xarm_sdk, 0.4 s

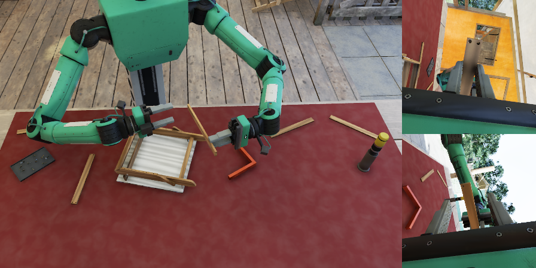R 538 -76 291, 0 100 0, 0 0 100, 60. L 708 7 288, -1 -100 -2, -2 -2 100, 21. Base. Camera 1300 -302 1136, -58 26 -77, 41 91 1
right.set_servo_cartesian([538.3, -76.1, 291.1, 90.0, -0.2, 179.9])
right.set_gripper_position(461)
left.set_servo_cartesian([707.7, 7.2, 288.2, 91.2, -1.0, -0.6])
left.set_gripper_position(163)
base.move(0.0, 0.0, 0.0)

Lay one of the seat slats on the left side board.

right.set_servo_cartesian([538.2, -75.9, 291.1, 90.0, -0.2, 179.9])
left.set_servo_cartesian([708.1, 5.3, 290.1, 90.3, 0.1, -0.6])
left.set_gripper_position(133)
